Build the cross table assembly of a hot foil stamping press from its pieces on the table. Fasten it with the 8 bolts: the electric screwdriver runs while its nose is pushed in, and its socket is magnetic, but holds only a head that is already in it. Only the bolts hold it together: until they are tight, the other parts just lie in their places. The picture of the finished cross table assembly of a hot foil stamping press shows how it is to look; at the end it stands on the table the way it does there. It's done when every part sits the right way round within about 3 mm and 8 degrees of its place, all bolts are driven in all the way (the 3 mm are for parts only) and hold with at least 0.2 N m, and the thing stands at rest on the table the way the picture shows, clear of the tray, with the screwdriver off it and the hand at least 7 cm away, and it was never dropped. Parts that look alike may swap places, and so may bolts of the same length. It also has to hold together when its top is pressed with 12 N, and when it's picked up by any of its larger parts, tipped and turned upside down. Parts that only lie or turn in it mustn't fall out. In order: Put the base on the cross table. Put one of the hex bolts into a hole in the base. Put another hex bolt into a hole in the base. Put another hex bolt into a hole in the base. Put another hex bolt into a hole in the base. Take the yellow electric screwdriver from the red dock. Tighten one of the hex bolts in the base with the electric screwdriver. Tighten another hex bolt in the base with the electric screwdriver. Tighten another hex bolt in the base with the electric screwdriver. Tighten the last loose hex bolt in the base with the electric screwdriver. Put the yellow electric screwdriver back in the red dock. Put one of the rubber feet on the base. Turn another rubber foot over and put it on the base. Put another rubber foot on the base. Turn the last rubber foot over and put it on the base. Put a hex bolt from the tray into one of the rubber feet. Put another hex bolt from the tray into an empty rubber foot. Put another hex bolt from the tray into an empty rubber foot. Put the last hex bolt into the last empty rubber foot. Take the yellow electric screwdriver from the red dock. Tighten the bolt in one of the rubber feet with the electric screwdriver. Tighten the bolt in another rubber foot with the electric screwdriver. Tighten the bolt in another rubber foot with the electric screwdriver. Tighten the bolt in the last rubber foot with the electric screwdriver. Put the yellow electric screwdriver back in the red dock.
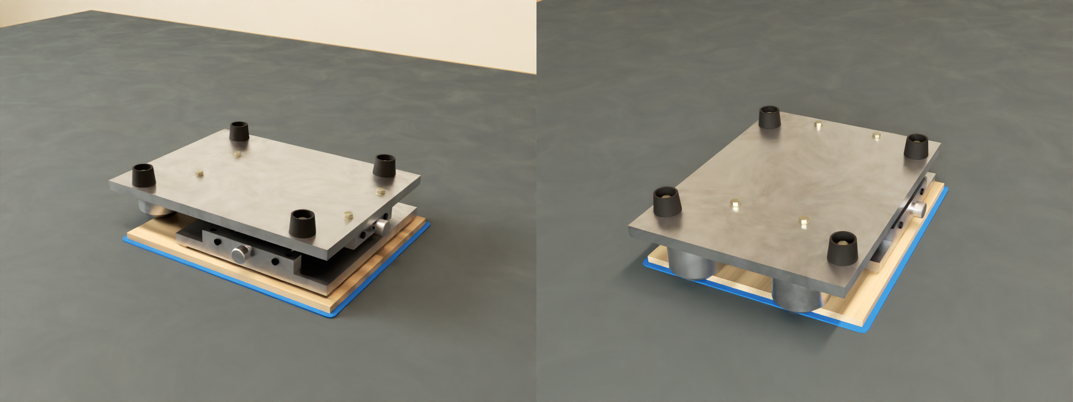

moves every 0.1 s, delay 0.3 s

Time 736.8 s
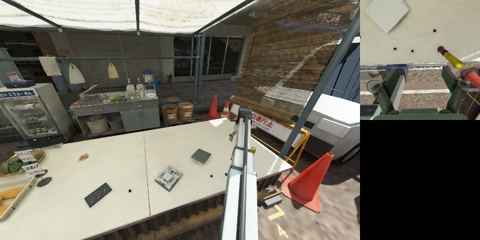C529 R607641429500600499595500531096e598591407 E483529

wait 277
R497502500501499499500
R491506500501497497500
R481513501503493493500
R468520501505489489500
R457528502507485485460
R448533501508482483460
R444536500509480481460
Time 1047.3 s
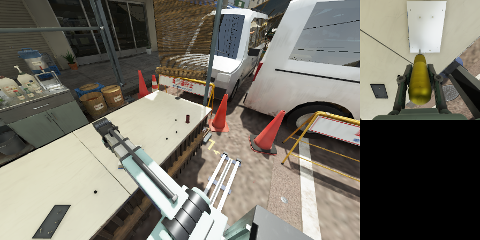C539 R395667373501600502600499507035e413614355 E446539

hold
hold
hold
hold
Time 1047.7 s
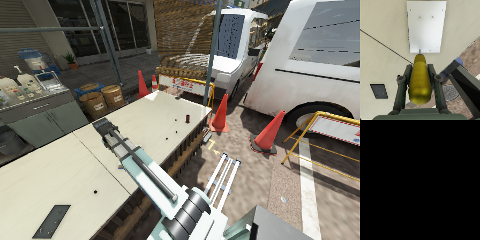C539 R394667373501600502600499507035e413614355 E446539

hold
hold
hold
hold
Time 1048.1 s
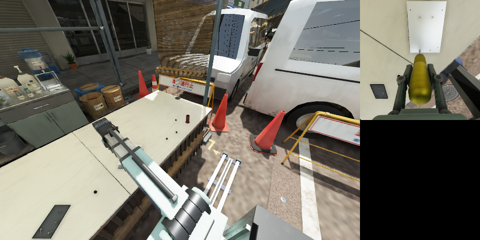C539 R394667373501600502600499507035e413614355 E446539

R500504500
hold
hold
hold
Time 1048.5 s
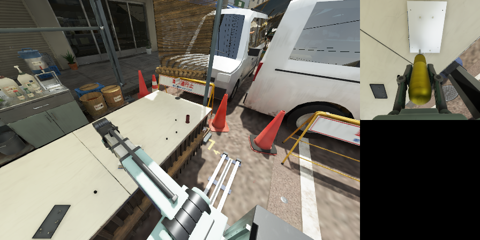C539 R394667373501600502600499507035e413614355 E446539

hold
hold
hold
hold
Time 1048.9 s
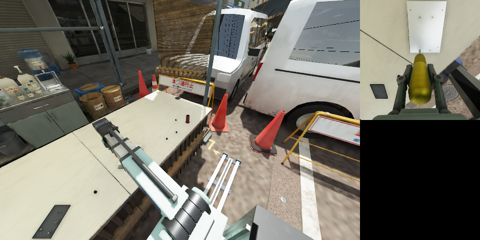C539 R394667373501600502600499507035e413614355 E446539

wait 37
R500502500
R500498500
R500491503
R500482509
R500477521
R500473534
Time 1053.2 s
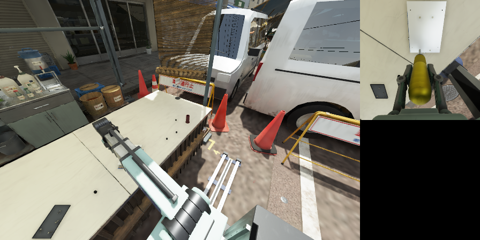C539 R394666373501600502600499507035e413613355 E446539

R500478544500500500500
R500486553499500500500
R500494557
R500502557499500500500
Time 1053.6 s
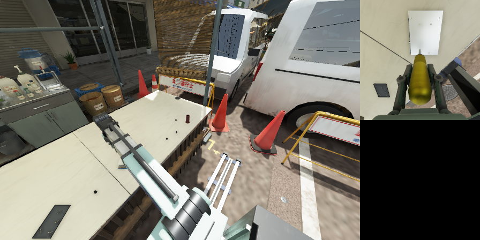C539 R395659383501600502600499507035e412607363 E446539

R499508550499500500500
R499512539
R500512526
R500510514
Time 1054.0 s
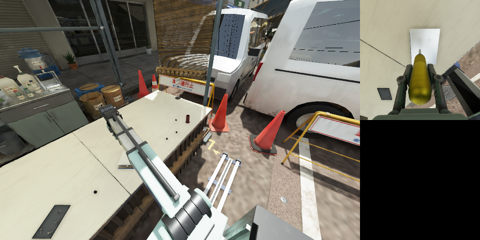C538 R392654400501600500600499507035e409601380 E446539

R500506506
hold
hold
hold
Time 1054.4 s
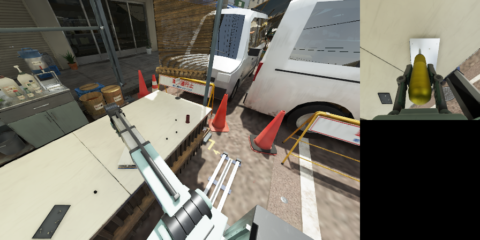C538 R392657405501600500600499507035e408604386 E446539

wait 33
R500500500
R499501500
R500503501
R500504501
R500505501
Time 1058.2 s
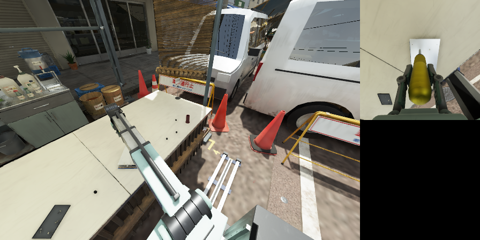C538 R392657405501600500600499507035e408604386 E446539

R500505501
R500506501
R500507501
hold
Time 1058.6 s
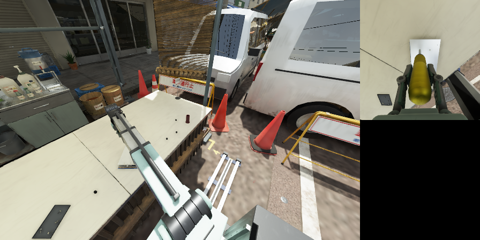C538 R392658406501600500600499507035e408605387 E446539

R500505501
hold
hold
hold
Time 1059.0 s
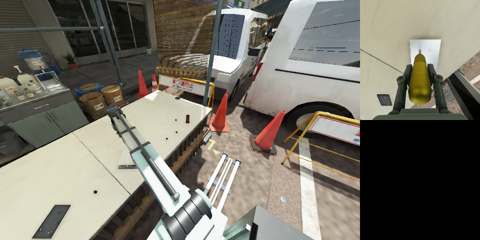C539 R394666406501600500600499507035e410613387 E446539

hold
hold
R500503500
hold
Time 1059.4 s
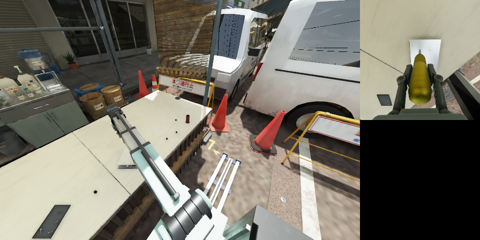C539 R394666406501600499600499507035e410613388 E446539

hold
hold
R500504501
hold
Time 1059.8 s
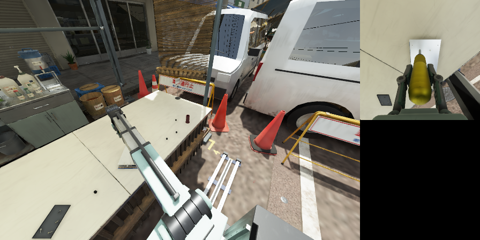C539 R394666406501600500600499507035e410613387 E446539

hold
hold
hold
hold
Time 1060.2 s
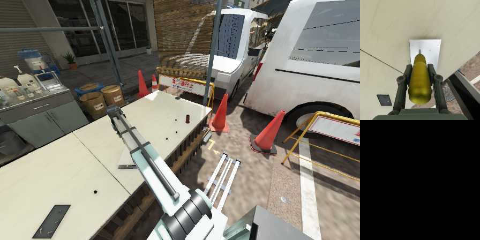C539 R394666406501600500600499507035e410613388 E446539

hold
hold
hold
hold
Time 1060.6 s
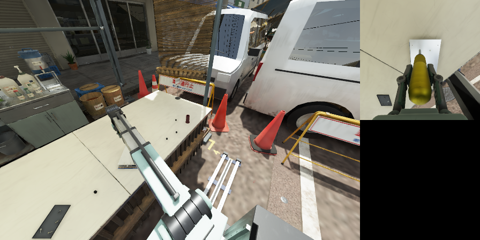C539 R394666406501600499600499507035e410613388 E446539

hold
R500504500
hold
hold
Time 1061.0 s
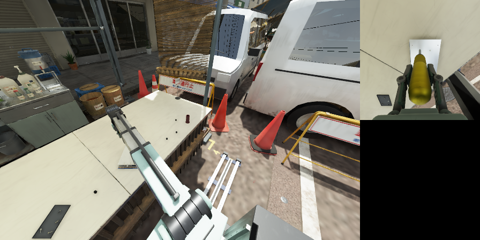C539 R394666406501600499600499507035e410613388 E446539

hold
hold
hold
hold
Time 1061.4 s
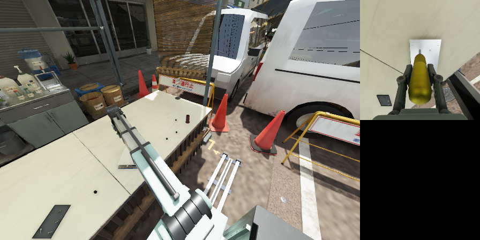C539 R394667406501600500600499507035e410613387 E446539

hold
hold
hold
R500504500
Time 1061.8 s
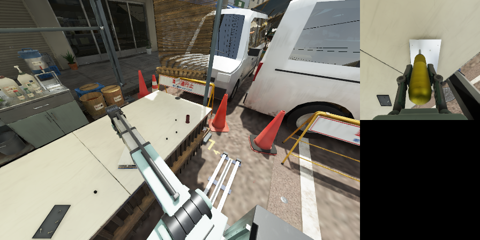C539 R394667406501600500600499507035e410613387 E446539

hold
hold
hold
hold
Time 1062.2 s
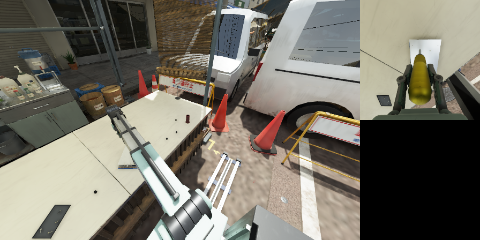C539 R394667406501600500600499507035e410613387 E446539

hold
hold
hold
hold
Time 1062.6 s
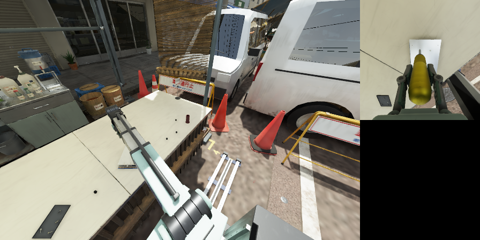C539 R394667406501600500600499507035e410614387 E446539

hold
hold
hold
hold
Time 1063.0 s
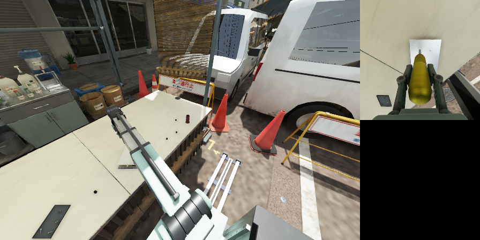C539 R394667406501600500600499507035e410614387 E446539

hold
hold
hold
hold
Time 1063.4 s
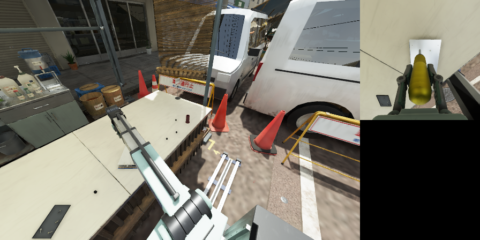C539 R394667406501600500600499507035e410614387 E446539

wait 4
R500500501
R500497501
R504490500
R510484500
R520481499
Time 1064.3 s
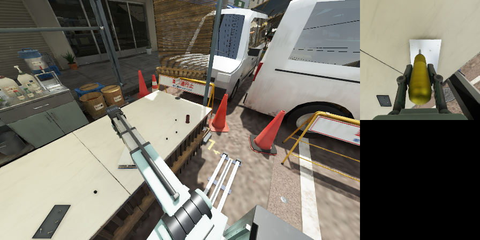C539 R394667406501600500600499507035e410613387 E446539

R529481498
R530490499
R527498499
R519502499
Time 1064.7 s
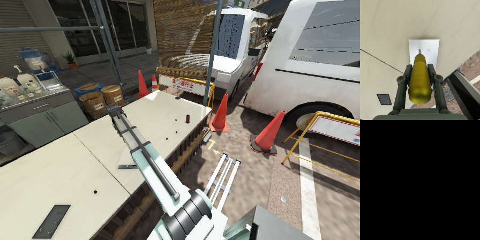C538 R396656405501600500600499507035e413603386 E446539

R510504499
hold
R501501500
hold
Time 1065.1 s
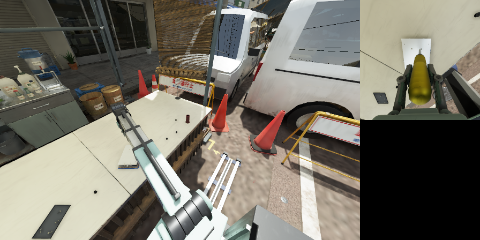C539 R406662406501600500600499507035e421609386 E446539

hold
hold
hold
hold
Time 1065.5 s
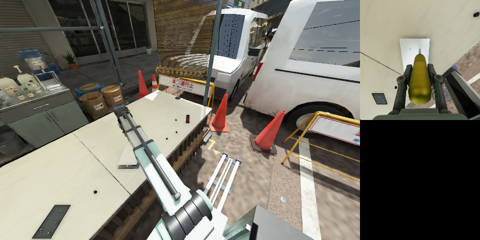C538 R404657405501600500600499507035e419604385 E446539

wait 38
R500499500
R500500500
R499502501
R499503502
R499505502
R500505501
R500506500
R500506500
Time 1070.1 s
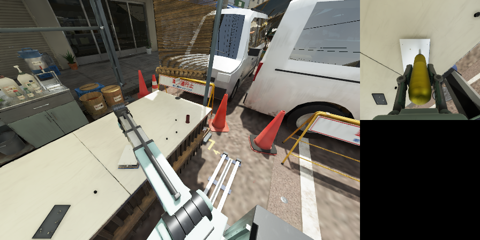C538 R404658406501600500600499507035e419605386 E446539

R500507500
R500506501
R500506500
hold
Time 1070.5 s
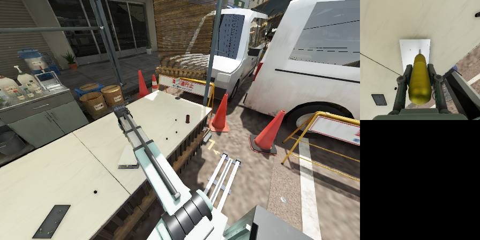C539 R406665406501600500600499507035e421612386 E446539

hold
hold
hold
hold
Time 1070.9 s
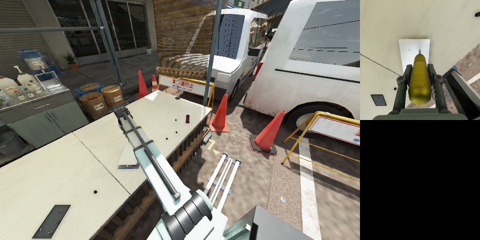C539 R406665406501600500600499507035e421612387 E446539

hold
R500505500
hold
hold
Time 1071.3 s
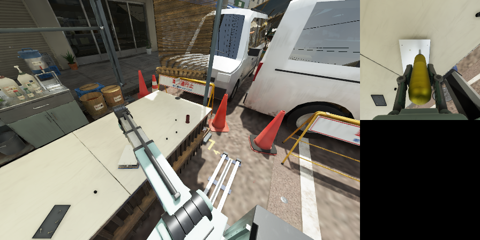C539 R406666406501600500600499507035e421613387 E446539

R499503500
hold
R499504500
hold
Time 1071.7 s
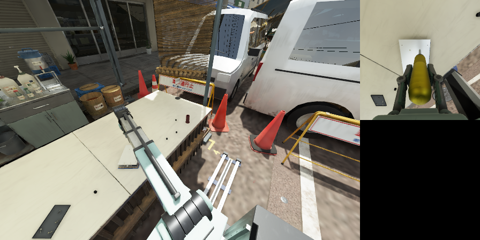C539 R406666406501600500600499507035e421613386 E446539

R500504500
hold
hold
hold
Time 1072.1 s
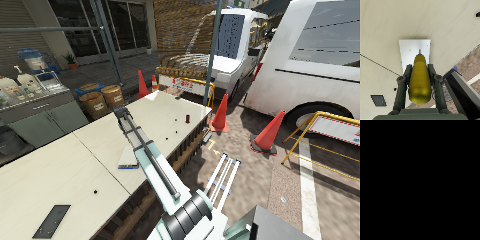C539 R406666406501600500600499507035e421613386 E446539

hold
hold
R500504500
hold
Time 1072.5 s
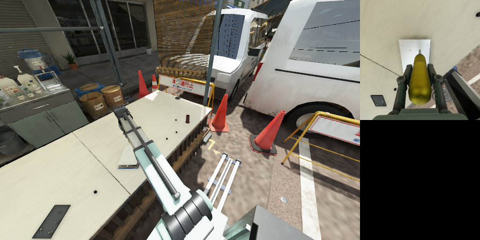C539 R406666406501600500600499507035e421613386 E446539

hold
hold
hold
hold
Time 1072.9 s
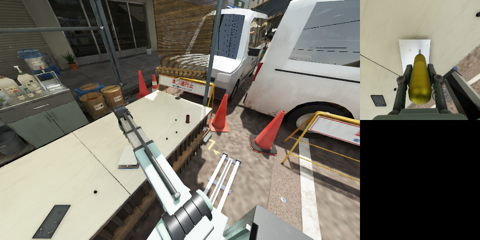C539 R406666406501600500600499507035e421613386 E446539

R500504500
hold
hold
R500503501
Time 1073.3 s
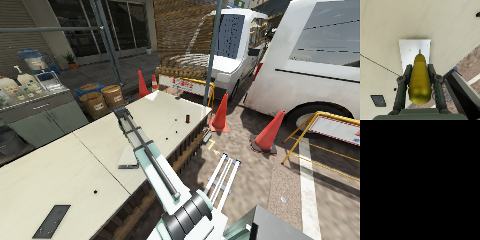C539 R406667406501600500600499507035e421613386 E446539

hold
hold
hold
R500504500
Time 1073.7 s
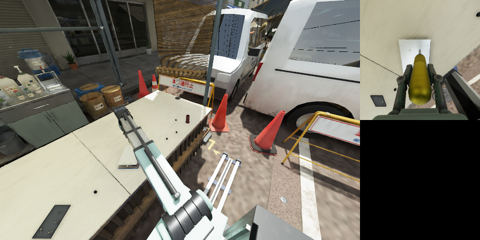C539 R406667406501600500600499507035e421613387 E446539

hold
hold
R500504500
hold
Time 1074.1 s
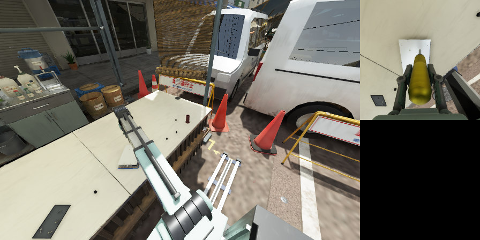C539 R406667406501600500600499507035e421614387 E446539

hold
hold
hold
hold
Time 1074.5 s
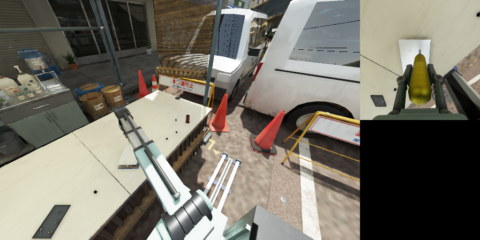C539 R406667406501600500600499507035e421614387 E446539

hold
hold
hold
hold
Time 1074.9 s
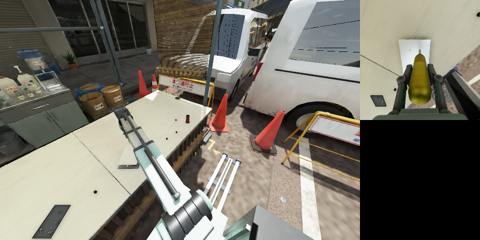C539 R406667406501600500600499507035e421614386 E446539

hold
hold
hold
hold
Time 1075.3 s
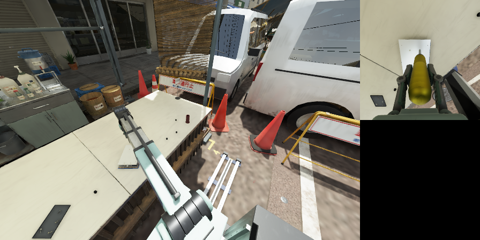C539 R406667406501600500600499507035e421614386 E446539

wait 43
R500501500
R500496500
R502489503
R508480508500501500500
R517473516500502500500
R529469524500503500500
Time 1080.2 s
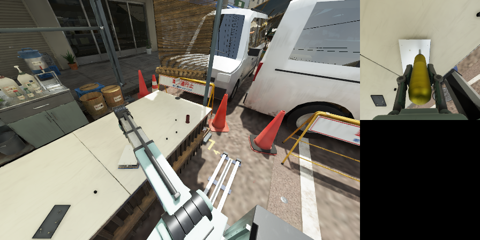C539 R406666406501600500600499507035e421613386 E446539

R539472533500504500500
R546476540500504500500
R550480543500504500500
R552483544500504499500
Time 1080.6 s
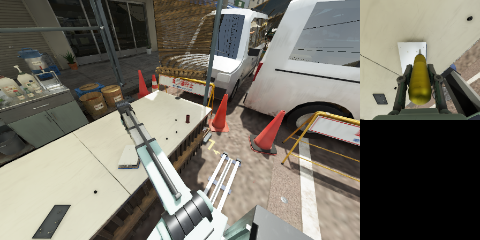C538 R413651414501600500600499504035e425600392 E446539

R552485544500504499500
R553487545500504499500
R553488545501505500500
R554489545501505500500
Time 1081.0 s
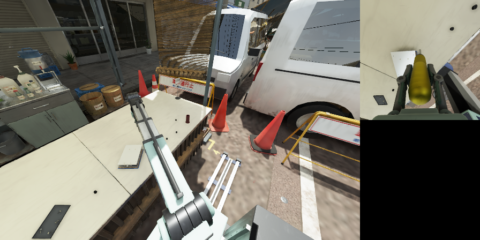C538 R429646428501600499600499499035e438595404 E446539

R553489544501505500500
R552489545500504500500
R552489546500504500500
R552490547500504499500
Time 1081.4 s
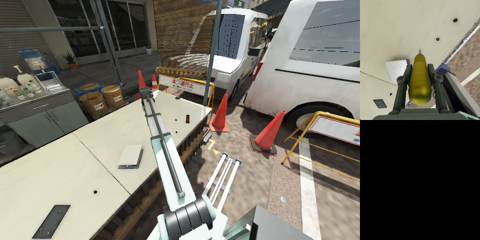C538 R443643440500600500600500495035e452592417 E446539

R552492547500505499500
R551492547500505499500
R552493547500505500500
R553492546500504500500
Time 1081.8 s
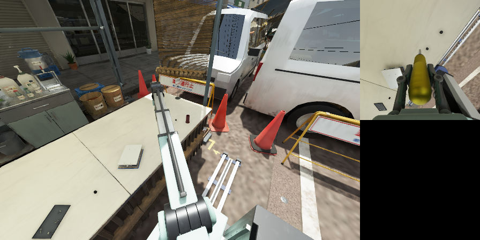C538 R460640455501600499599499490035e465589431 E446539

R554493546500504500500
R553493546500504500500
R552494546501505500500
R552494547501505500500
